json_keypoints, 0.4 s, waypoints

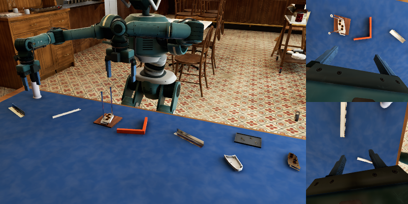R 515 -401 156, -1 1 -100, -99 -12 1, 70. L 469 103 276, 0 0 -100, 0 100 0, 110. Base. Camera 1353 665 670, -81 -38 -44, -43 90 1
{"right": {"points": [517.2, -402.1, 276.5, 560.2, -395.4, 155.9, 470.8, -405.8, 157.0]}, "left": {"points": [469.6, 103.2, 396.0, 469.3, 168.1, 276.0, 469.6, 38.1, 276.0]}, "base": [0.0, 0.0, 0.000]}

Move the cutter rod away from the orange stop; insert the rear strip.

{"right": {"points": [576.3, -433.2, 202.9, 614.4, -462.4, 84.1, 527.8, -437.7, 84.4]}}
